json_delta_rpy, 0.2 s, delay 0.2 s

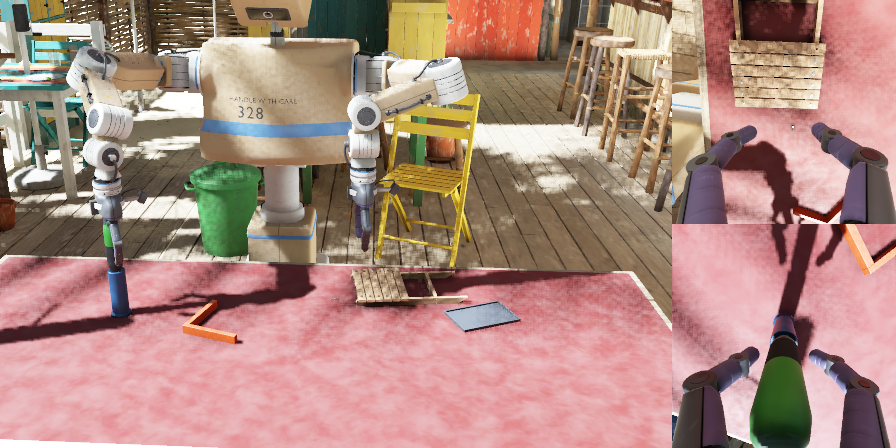R 471 -323 153, 0 0 -100, 86 50 0, 54, tips 0 -35 146, 0 35 147. L 343 236 152, 0 0 -100, 98 20 0, 59, tips 0 38 146, 0 -38 147. Base. Camera 1933 259 828, -93 -5 -37, -6 100 0

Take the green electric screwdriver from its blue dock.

{"right": {"position": {"x": 0.3, "y": -0.1, "z": -5.1}, "grip": 0.01, "thumb": {"thumb_x": 0.0, "thumb_y": 10.3, "thumb_z": -2.7}, "index": {"index_x": 0.0, "index_y": -14.0, "index_z": -4.6}}}
